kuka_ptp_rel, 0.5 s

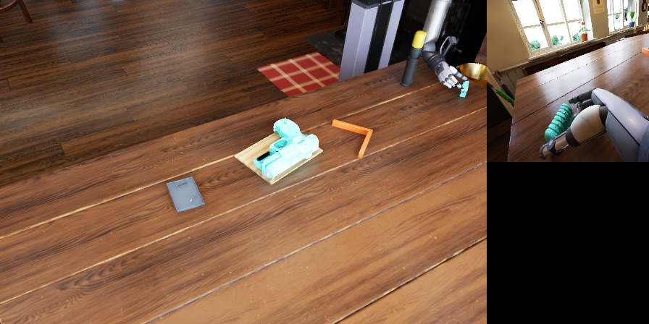R joints 109 4 -15 99 -9 62 89, 601 -245 33, 74 52 -42, 58 -82 0, 58, tips 12 -9 104, 13 87 105, 5 36 63, -8 34 56. Torso joints 698. Base. Camera 1388 -1651 884, -64 38 -67, 50 86 1

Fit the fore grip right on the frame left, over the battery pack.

PTP_REL {A1 -2.33, A2 0.36, A3 0.59, A4 -2.16, A5 0.48, A6 0.11, A7 -0.45}
GRIP(58.6)
